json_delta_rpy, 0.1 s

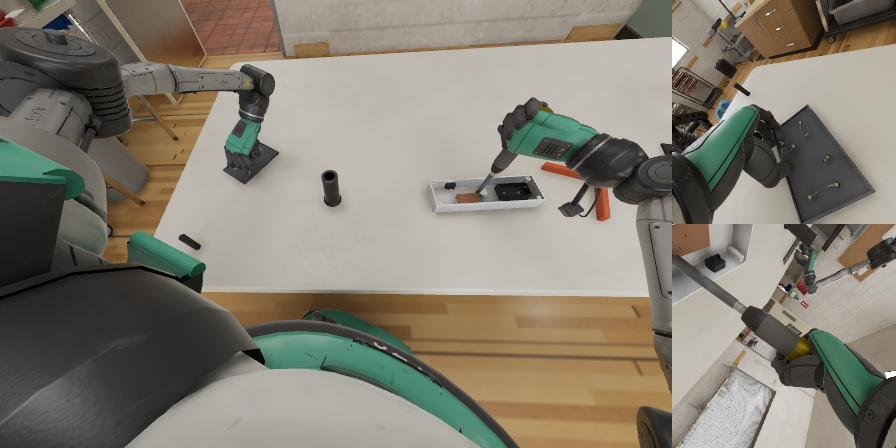R 630 -98 192, 94 34 -7, -35 94 -6, 0, tips 35 64 103, 20 36 70, 6 35 70, -9 31 65, -22 30 62. L 427 489 20, -3 1 -100, 97 -24 -4, 4, tips 18 -33 106, 19 -61 108, 6 -43 74, -9 -40 66, -21 -39 60. Base. Head 26 54. Camera 126 32 498, 41 25 -88, 43 -90 -6

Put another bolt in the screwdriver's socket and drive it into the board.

{"right": {"position": {"x": 0.9, "y": 0.4, "z": -2.0}}}
